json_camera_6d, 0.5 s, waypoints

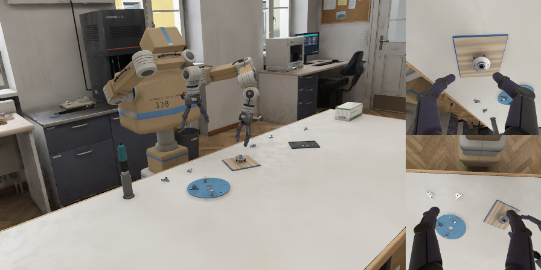R -35 -53 1562, 6 95 31, 77 -24 59, 126, tips 0 -74 146, 0 74 147. L 190 31 1619, -17 97 19, 30 24 -92, 72, tips 0 46 146, 0 -43 147. Base. Camera 643, -7 -95 -31
{"right": {"position": [-0.035, -0.053, 1.562], "rotation": [-0.638, -0.199, 0.744, 0.768, -0.243, 0.593], "gripper": 0.126, "thumb": [0.000, -0.074, 0.146], "index": [0.000, 0.074, 0.147]}, "left": {"position": [0.190, 0.031, 1.619], "rotation": [0.937, 0.105, 0.332, 0.301, 0.236, -0.924], "gripper": 0.072, "thumb": [0.000, 0.046, 0.146], "index": [0.000, -0.043, 0.147]}, "base": [0.000, 0.000, 0.000]}

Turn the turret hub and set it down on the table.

{"right": {"position": [-0.036, -0.053, 1.562], "rotation": [-0.638, -0.198, 0.744, 0.767, -0.245, 0.593], "gripper": 0.126, "thumb": [0.000, -0.074, 0.146], "index": [0.000, 0.074, 0.147]}, "left": {"position": [0.182, 0.069, 1.603], "rotation": [0.853, 0.104, 0.512, 0.478, 0.241, -0.845], "gripper": 0.067, "thumb": [0.000, 0.043, 0.146], "index": [0.000, -0.042, 0.147]}, "base": [0.000, 0.000, 0.000]}
